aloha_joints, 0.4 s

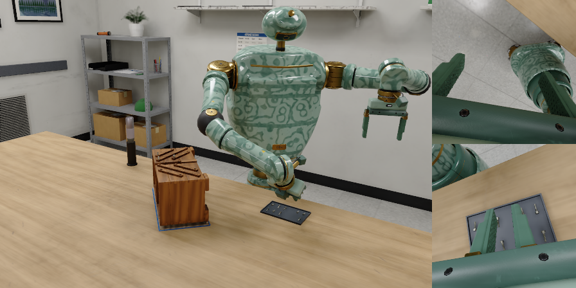R joints 76 19 -89 61 -92 100 -127, 460 -52 69, -54 45 -71, 72 69 -11, 21. L joints 96 53 -76 112 139 -128 85, 454 249 272, -1 0 -100, -34 -94 0, 100. Torso joints 301. Base. Camera 1535 -493 626, -94 15 -32, 16 99 2
[1.682, 0.927, -1.321, 1.949, 2.432, -2.238, 1.482, 0.91, 1.329, 0.336, -1.558, 1.071, -1.604, 1.744, -2.224, 0.19, 0.301, 0.000, 0.000, 0.000]

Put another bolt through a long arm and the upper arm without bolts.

[1.685, 0.927, -1.321, 1.948, 2.435, -2.239, 1.482, 0.91, 1.271, 0.215, -1.563, 0.846, -1.578, 1.744, -2.480, 0.19, 0.300, 0.000, 0.000, 0.000]
